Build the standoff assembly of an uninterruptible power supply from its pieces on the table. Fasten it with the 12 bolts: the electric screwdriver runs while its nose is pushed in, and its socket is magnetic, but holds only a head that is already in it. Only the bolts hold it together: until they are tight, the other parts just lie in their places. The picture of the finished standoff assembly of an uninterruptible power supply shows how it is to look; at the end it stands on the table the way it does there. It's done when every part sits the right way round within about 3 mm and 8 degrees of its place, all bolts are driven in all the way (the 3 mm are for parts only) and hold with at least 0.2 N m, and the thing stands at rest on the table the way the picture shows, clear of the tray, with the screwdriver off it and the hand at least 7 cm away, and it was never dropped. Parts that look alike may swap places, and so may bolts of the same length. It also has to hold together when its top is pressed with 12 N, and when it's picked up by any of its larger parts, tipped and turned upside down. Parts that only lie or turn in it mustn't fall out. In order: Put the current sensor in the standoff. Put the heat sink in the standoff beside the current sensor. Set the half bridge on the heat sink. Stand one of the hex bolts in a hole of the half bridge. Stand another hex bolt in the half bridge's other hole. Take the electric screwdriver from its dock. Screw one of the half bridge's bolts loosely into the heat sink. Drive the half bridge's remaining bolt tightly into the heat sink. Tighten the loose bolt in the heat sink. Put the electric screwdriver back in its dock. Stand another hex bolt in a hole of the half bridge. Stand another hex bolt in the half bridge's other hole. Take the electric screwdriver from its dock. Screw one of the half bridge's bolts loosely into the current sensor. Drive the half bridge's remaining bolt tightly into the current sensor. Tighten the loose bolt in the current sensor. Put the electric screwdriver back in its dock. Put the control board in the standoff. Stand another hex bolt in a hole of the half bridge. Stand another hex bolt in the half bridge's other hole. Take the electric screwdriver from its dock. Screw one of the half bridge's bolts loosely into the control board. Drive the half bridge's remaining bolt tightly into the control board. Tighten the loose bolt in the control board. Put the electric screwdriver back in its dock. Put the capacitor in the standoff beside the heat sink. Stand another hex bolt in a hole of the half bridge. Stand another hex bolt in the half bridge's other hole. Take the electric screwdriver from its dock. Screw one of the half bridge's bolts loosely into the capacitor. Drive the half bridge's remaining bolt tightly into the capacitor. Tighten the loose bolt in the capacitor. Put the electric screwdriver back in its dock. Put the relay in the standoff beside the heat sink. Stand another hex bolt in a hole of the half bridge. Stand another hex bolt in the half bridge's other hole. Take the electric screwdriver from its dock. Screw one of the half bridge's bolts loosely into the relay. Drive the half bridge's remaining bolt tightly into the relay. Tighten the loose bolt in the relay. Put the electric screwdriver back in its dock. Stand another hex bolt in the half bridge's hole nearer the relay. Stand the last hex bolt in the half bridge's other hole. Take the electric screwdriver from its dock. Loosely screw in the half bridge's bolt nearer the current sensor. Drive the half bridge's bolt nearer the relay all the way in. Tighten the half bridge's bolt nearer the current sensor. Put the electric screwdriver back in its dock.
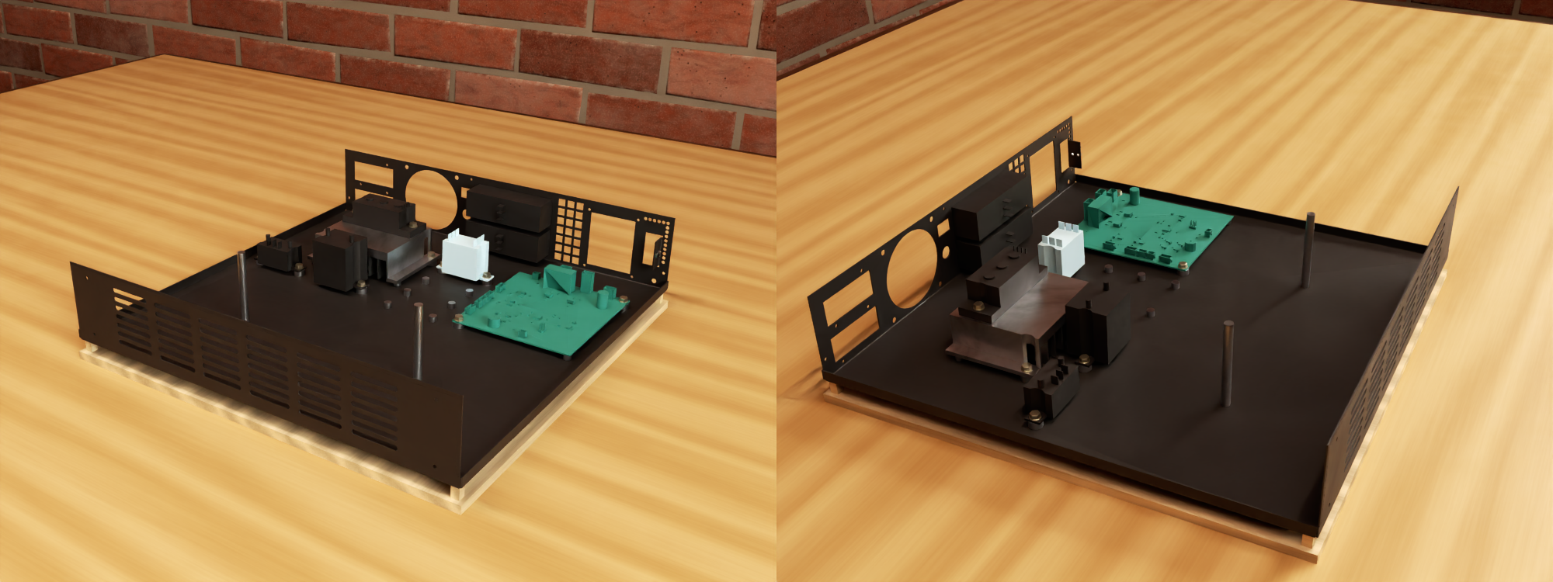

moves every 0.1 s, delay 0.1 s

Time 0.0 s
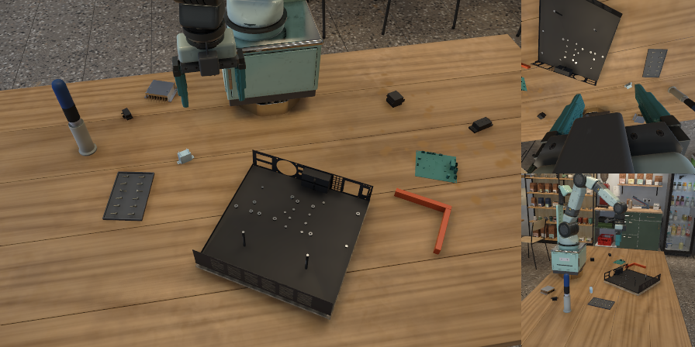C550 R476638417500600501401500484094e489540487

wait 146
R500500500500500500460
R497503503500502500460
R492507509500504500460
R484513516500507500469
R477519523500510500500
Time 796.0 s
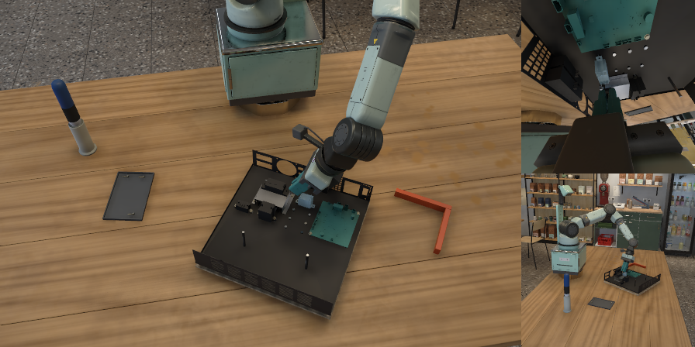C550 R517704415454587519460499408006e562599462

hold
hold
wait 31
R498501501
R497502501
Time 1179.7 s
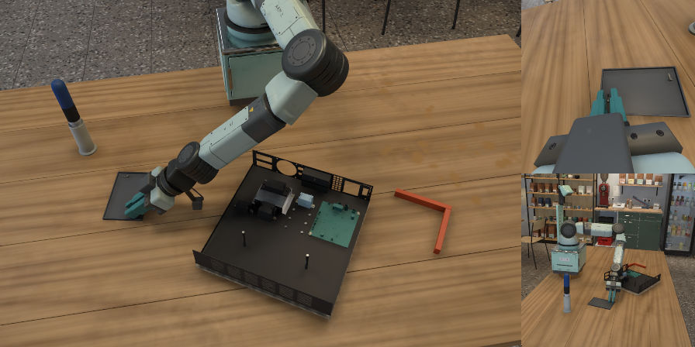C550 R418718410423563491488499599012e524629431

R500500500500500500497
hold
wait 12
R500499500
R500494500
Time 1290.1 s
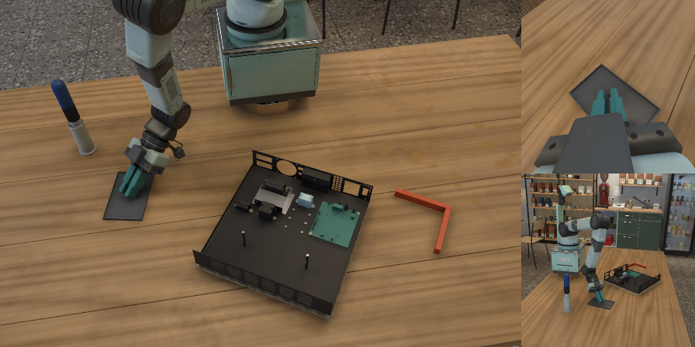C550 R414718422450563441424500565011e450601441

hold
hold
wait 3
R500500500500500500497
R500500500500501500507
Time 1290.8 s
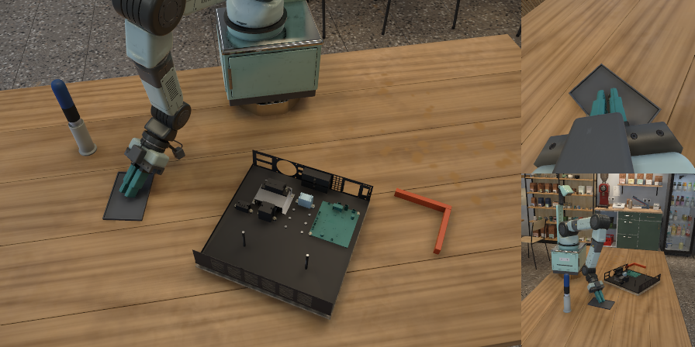C550 R414718422450563441424500565011e450601441

hold
R500500500500500500507
R500500500500500500507
hold
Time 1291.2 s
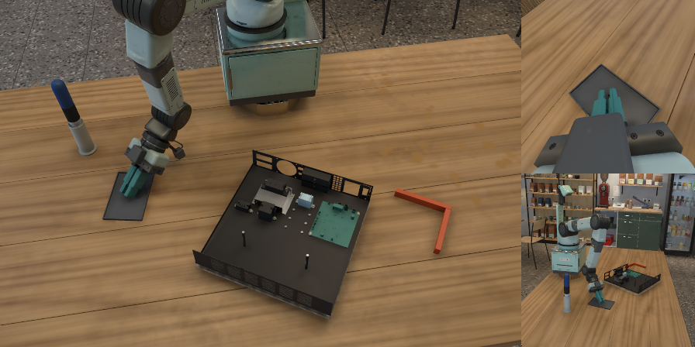C550 R414718422449563442425500566008e450601441

R500500500500500500507
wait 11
R500498500
R500493500
R505486500500501497500
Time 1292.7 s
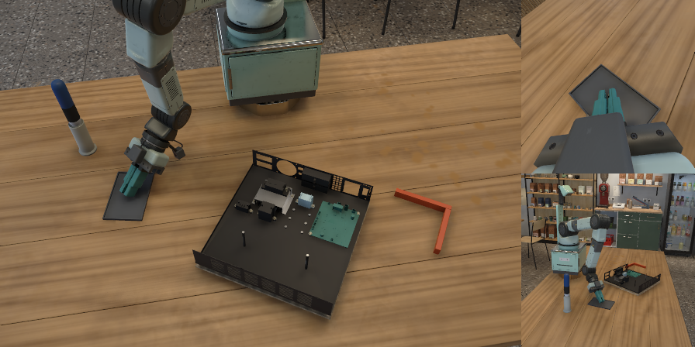C550 R414717422449563442425500566006e450600441

R516479500500503490500
R529478500499507482500
R543486501500512472500
R551493501501515467500
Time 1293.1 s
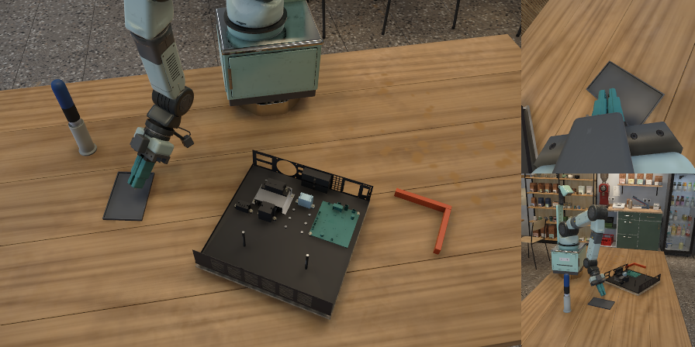C550 R423709422458572445432515572006e451587446

R556495501502516465500
R557495502504517466500
R557495502506518467500
R559494502508519466500
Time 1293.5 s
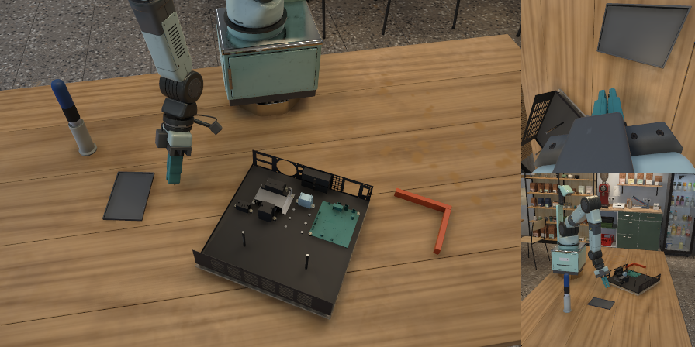C550 R448706423487589456467538586006e449574457

R558493502509519467500
R559493502512520468500
R559493503514520469500
R556493502515520471500
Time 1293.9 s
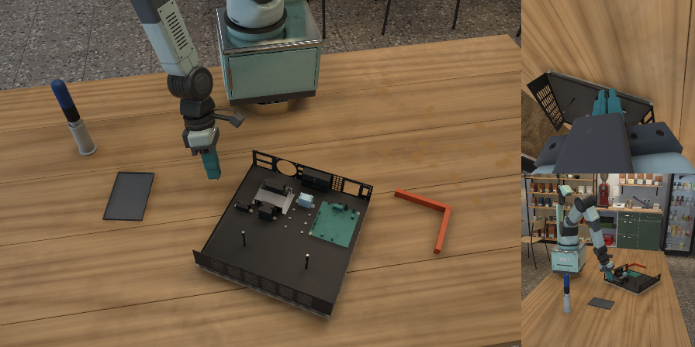C550 R473703424520593470512528595006e443572464

R550495500515517475500
R541500499512513480500
R527507498507507488500
R514510498503503495500
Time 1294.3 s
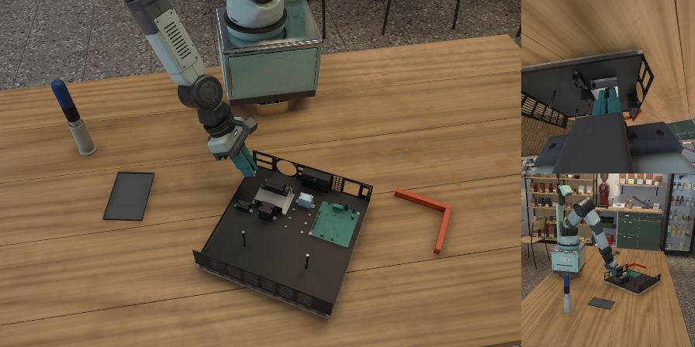C550 R493702425544588481538501592006e438578463

R505506499
R501502500
hold
hold
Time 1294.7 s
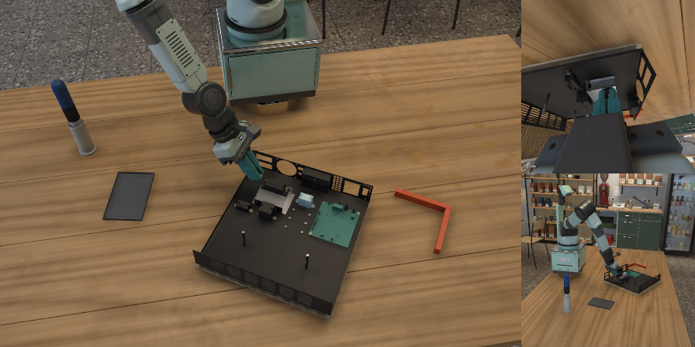C550 R495704424546587481540499592006e437582461

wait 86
R501501499
R502502498
R503503498
R503504498
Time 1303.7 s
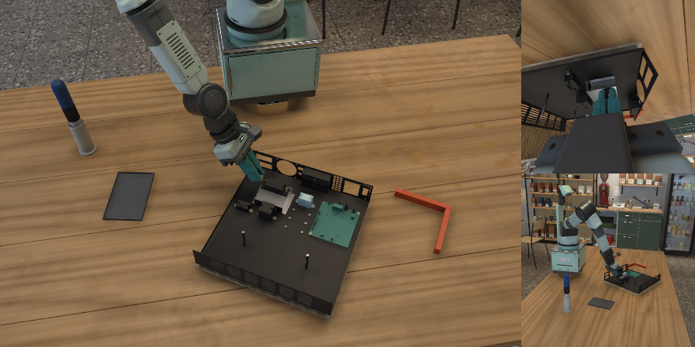C550 R496705424546587481539499592006e437583460

R503503498
R503503498
hold
R500502500
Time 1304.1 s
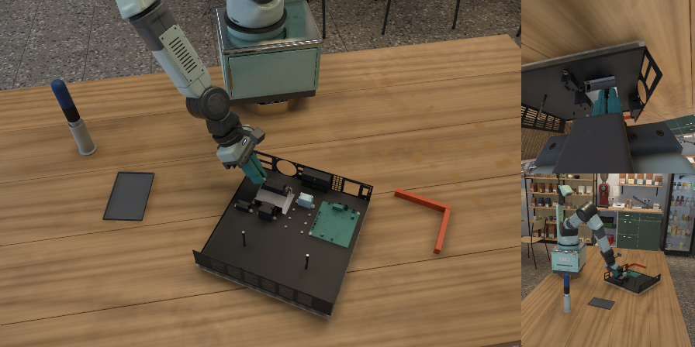C550 R497706423546587481539499592006e438584458

R500502500
hold
hold
R500501500
hold
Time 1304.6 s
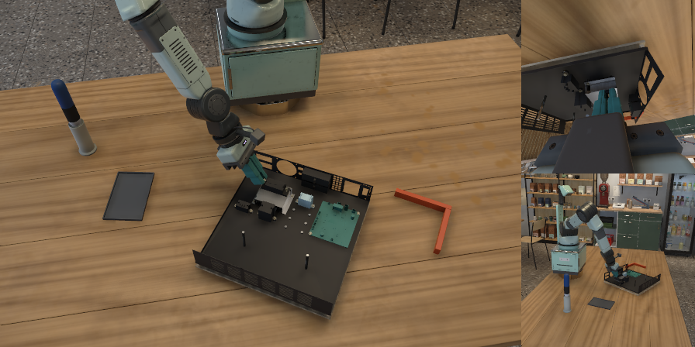C550 R497707423546587481540499592006e438585458

R500501499
R501501499
R501501500
R500501501
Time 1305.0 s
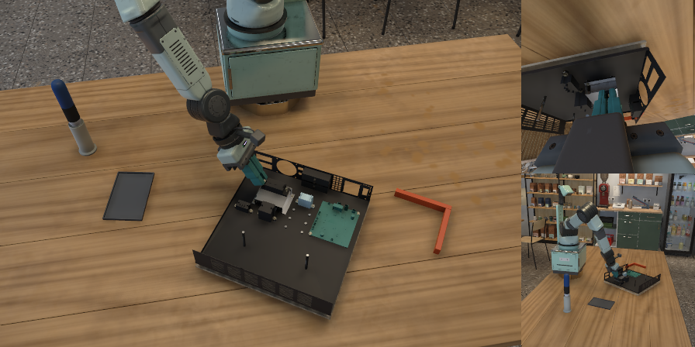C550 R497707423546587481540499592006e438585458

R500501501
hold
hold
R500501500
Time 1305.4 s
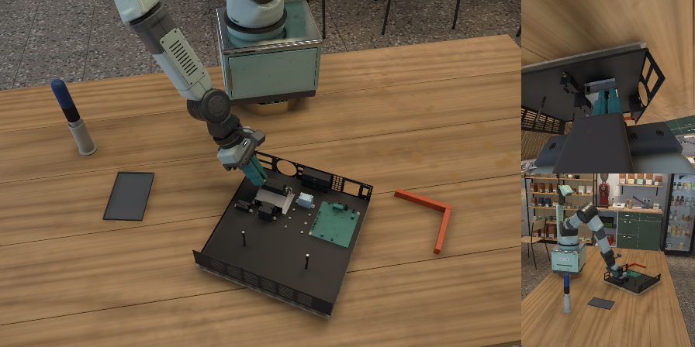C550 R497708423546587481540499592006e438586458

hold
R500501500
R500501499
R500502499
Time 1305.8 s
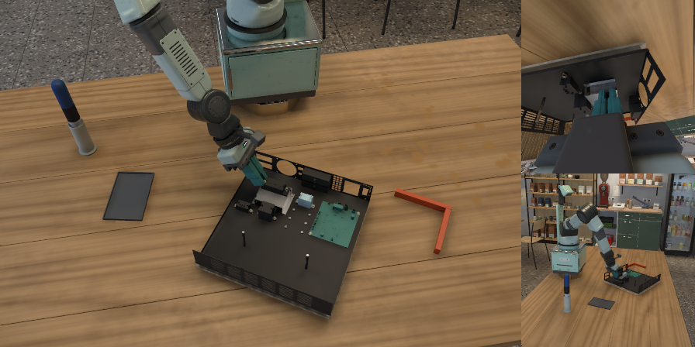C550 R497708423546587481540499592006e437586458

R500502500
R500502500
R500502500
R500502500
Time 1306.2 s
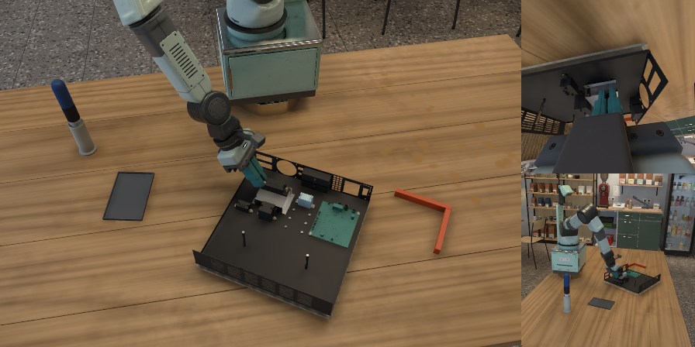C550 R497709423546587481540499592006e437587457

hold
R500501500
hold
hold
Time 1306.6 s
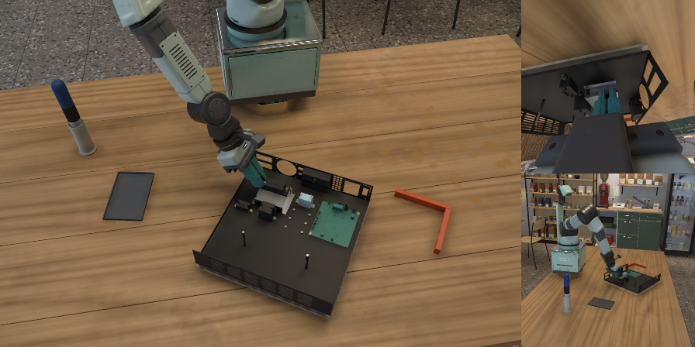C550 R497709423546587481539499592006e437588457

hold
hold
hold
hold
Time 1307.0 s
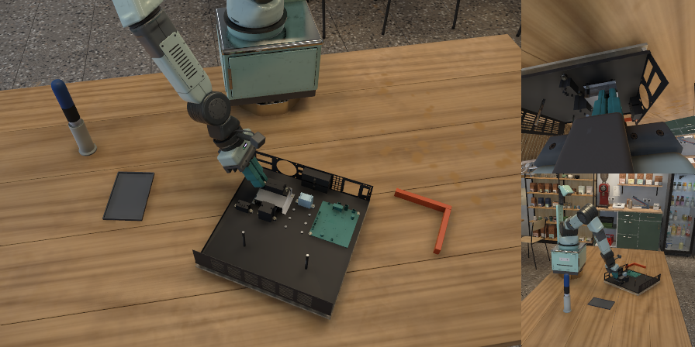C550 R497709423546587481539499592006e437588457

hold
hold
hold
hold
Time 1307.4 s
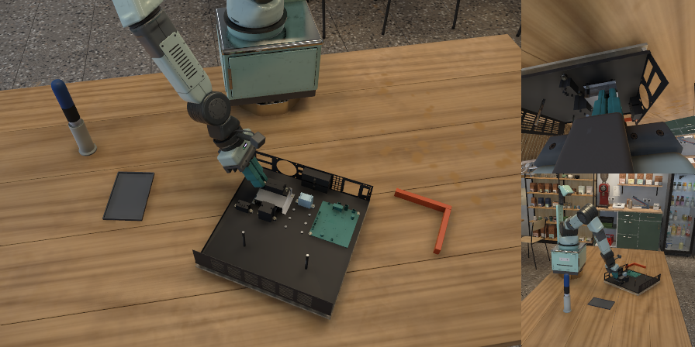C550 R497709423546587481539499592006e437588457

hold
hold
hold
hold
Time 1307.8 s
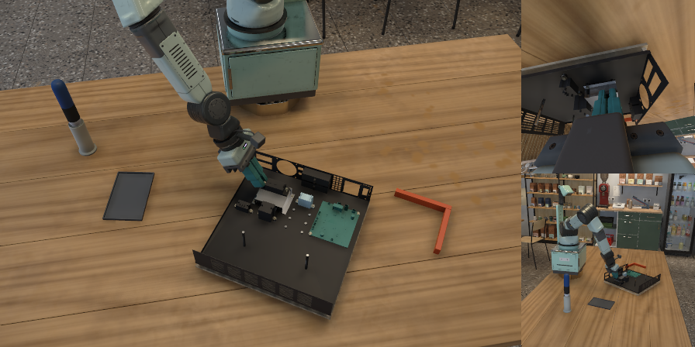C550 R497709423546587481539499592006e437588457

hold
hold
hold
hold
hold
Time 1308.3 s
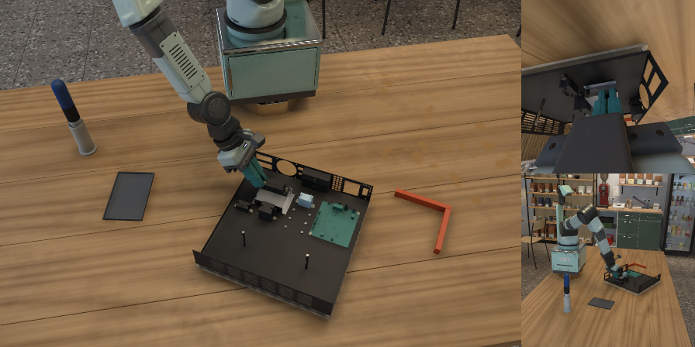C550 R497709423546587481539499592006e437588457

hold
hold
hold
hold
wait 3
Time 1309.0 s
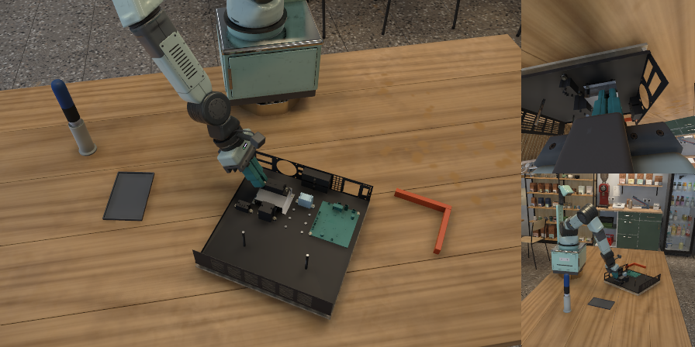C550 R497709423546587481539499592006e437588457

hold
hold
hold
hold
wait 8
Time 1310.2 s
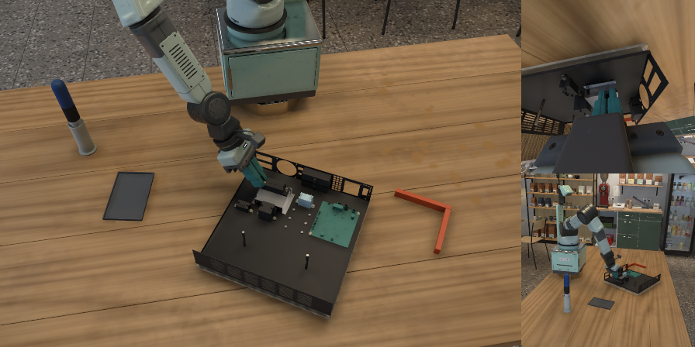C550 R497709423546587481539499592006e437588457

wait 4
R500500500
R500500500500500500514
R500500500500500500509
hold
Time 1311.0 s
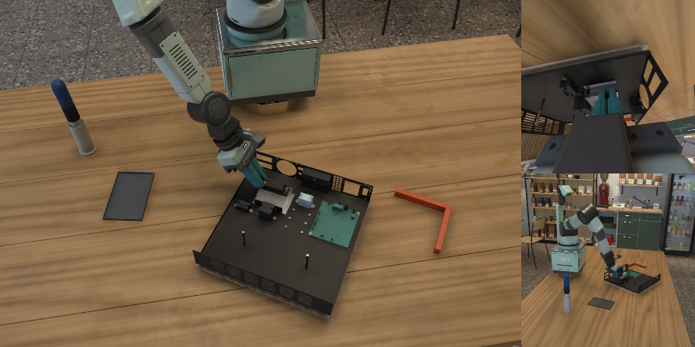C550 R497709423546587481539499592008e437588457

hold
R500498501
R499494501
R496488501
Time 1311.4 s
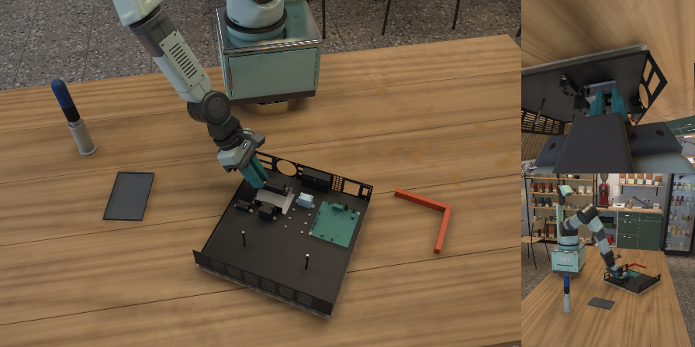C550 R497709423546587481539499592015e437587457

R491481503
R481477507501500502540
R467476512502500504540
R458478515503501505540
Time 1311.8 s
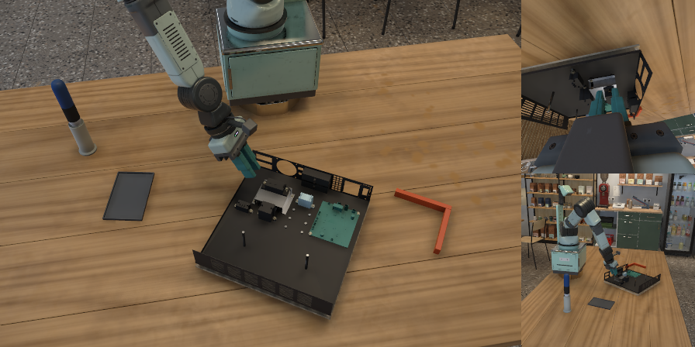C550 R491700426544588482539499592016e438578463

R454480516503501505536
R452481516503500505500
R451481517503500505500
R453482516502500506500
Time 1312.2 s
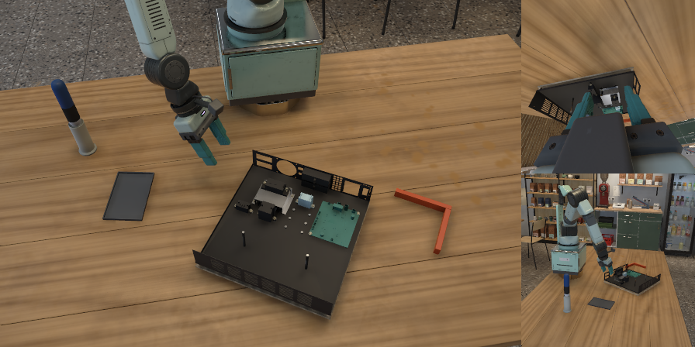C550 R470691433537592485540499591058e441565475

R453482516502500506500e506483522
R454482517503500505500
R452481517503500506500
R453480516503500506500
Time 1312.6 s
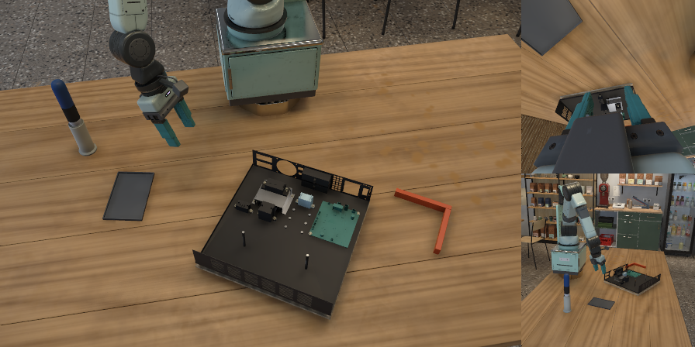C550 R449683440529595488541499591058e444557485

R454481515503501505500
R453482515503501506500
R452482516503500506500e500496512
R452483516503500506500
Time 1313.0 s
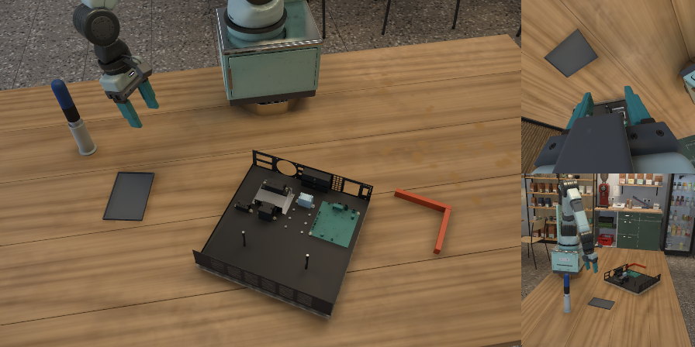C550 R429674447520598492542499591058e447552491

R451482516502500506500
R451481516502500506500
R452482517503501506500
R453482517503501505500
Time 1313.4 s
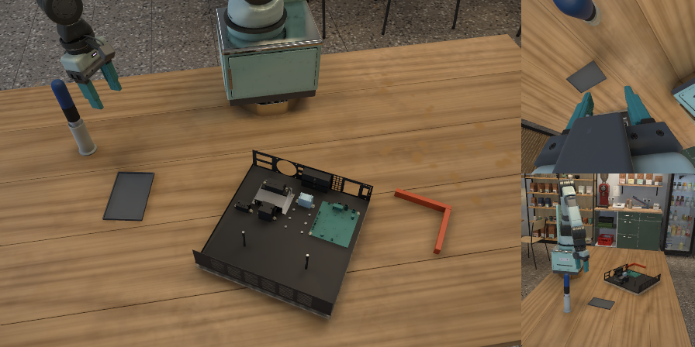C550 R407666454512599495542499591058e446552495

R453481516503500505500
R455482515502500506500
R458485515502500506500e490505506
R466492512502500504500
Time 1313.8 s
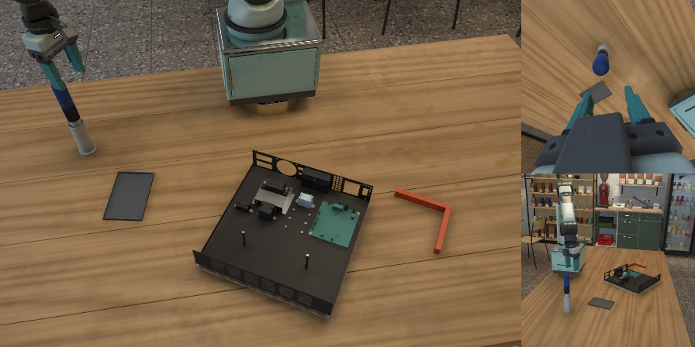C550 R389659460505600499542499591058e443553497

R479501507501500503500
R489506504
hold
R499501500
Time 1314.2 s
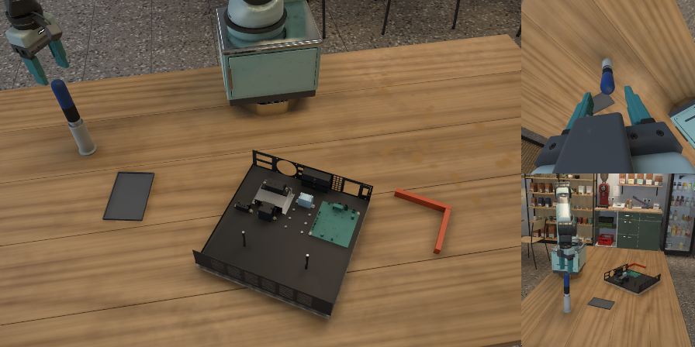C550 R378658464501600500543499591058e439556498

hold
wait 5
R500506500
R500515500
R500526500
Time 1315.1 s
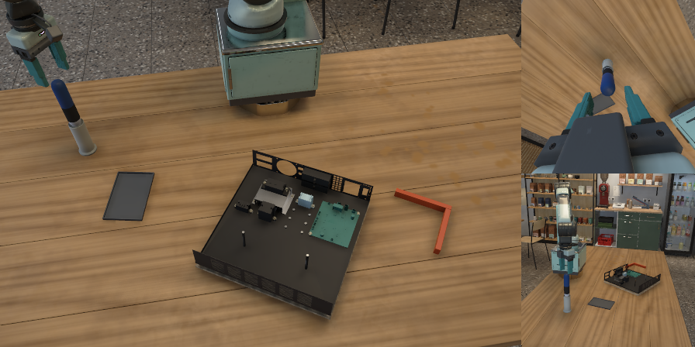C550 R378660464500600500543500591058e438557497

R500535500
R500536500500500499500
R500531499
R500522499
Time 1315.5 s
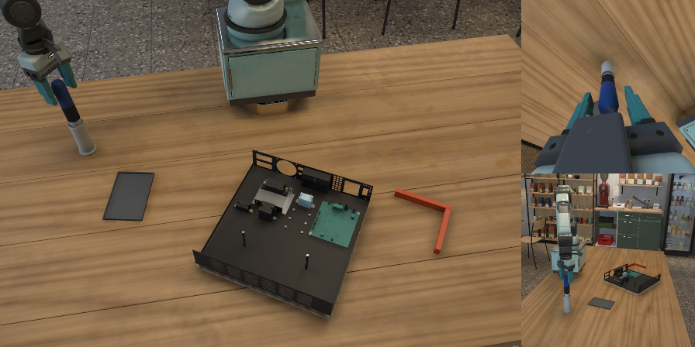C550 R378673464501600500542499591058e432562495

R501514500500500500460
R501508500500500500460
R500503500500500501460
R500500500500500501460
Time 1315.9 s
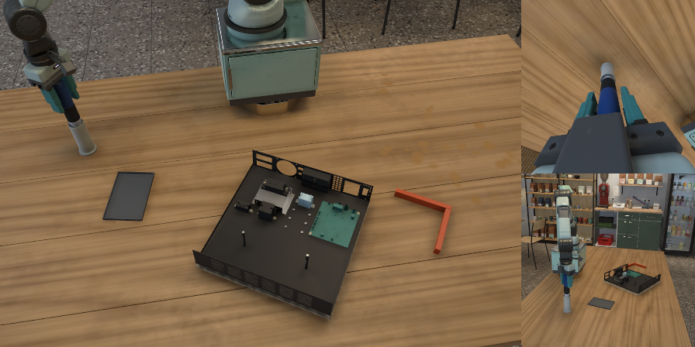C550 R378680464501600500542499591038e430566493

R500499500500500500490
R500499500500500500490
R500499500500500500490
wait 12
R500496500
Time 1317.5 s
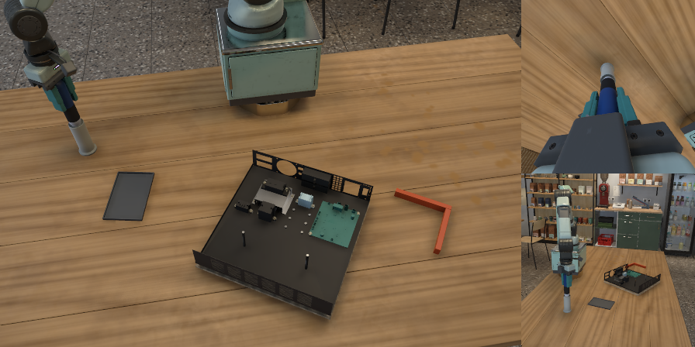C550 R378680464501600501542499591032e430566493

R500492500
R500483499e506492506
R500471499
R500461500
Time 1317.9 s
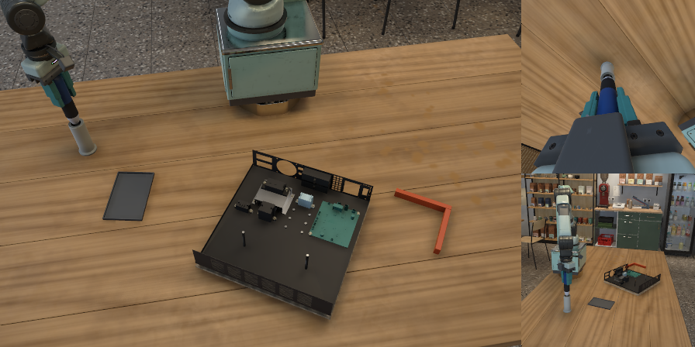C550 R379675464501600501543499590032e431564494

R500455500
R500455500
R500459500
R499468500
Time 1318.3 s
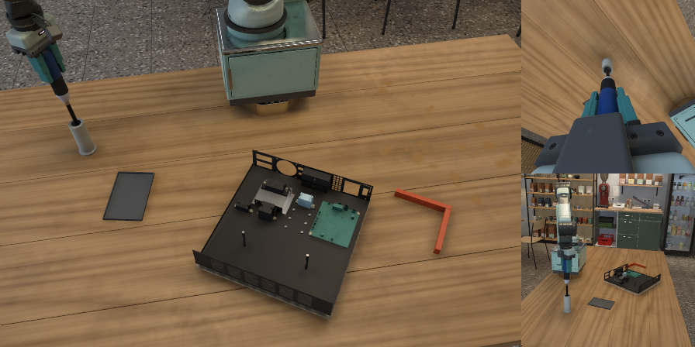C550 R379656464501600501542499591032e438556497

R500477500500500501500
R500488500
R500494500
hold
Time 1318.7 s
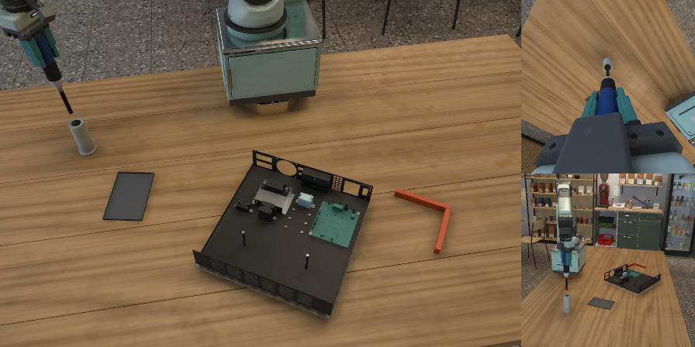C550 R379648464500600501543499591032e443553498

hold
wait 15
R504500498500499500500
R513501495500495500500
R525501491500490500500e511492503
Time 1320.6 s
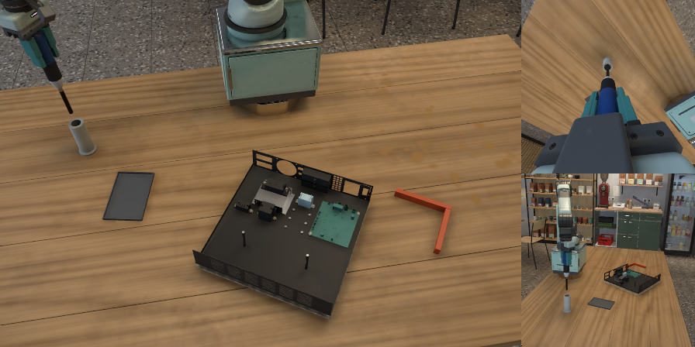C550 R379648464500600501542499591032e443553498

R536502487500486500500
R543503484500484500500
R548503483500482499500
R548503484500481499500
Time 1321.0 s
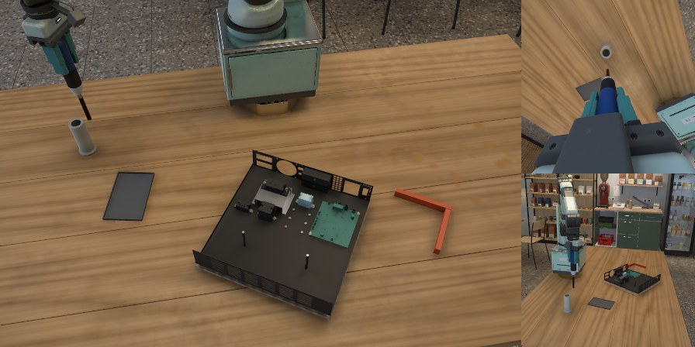C550 R394650458500600500524500597032e450548499

R547503484500482500500
R548504483500482500500
R548504483501481500500
R546504483501482499500
